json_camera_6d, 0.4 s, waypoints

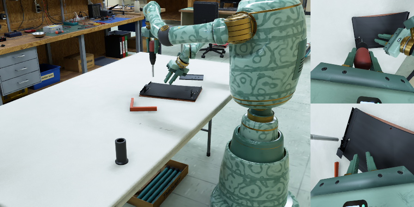R 72 -121 1791, -50 70 50, 83 23 51, 23. L -15 -284 1759, 1 92 38, 81 21 -55, 36. Base. Camera 648, -2 -92 -38
{"right": {"position": [0.072, -0.121, 1.791], "rotation": [-0.247, -0.677, 0.693, 0.827, 0.225, 0.515], "gripper": 0.023}, "left": {"position": [-0.015, -0.284, 1.759], "rotation": [0.592, -0.314, 0.742, 0.806, 0.214, -0.552], "gripper": 0.036}, "base": [0.000, 0.000, 0.000]}

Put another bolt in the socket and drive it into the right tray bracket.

{"right": {"position": [0.124, -0.143, 1.856], "rotation": [-0.079, -0.553, 0.829, 0.925, 0.269, 0.268], "gripper": 0.029}, "left": {"position": [0.031, -0.309, 1.742], "rotation": [0.593, -0.313, 0.742, 0.805, 0.209, -0.555], "gripper": 0.026}, "base": [0.000, 0.000, 0.000]}
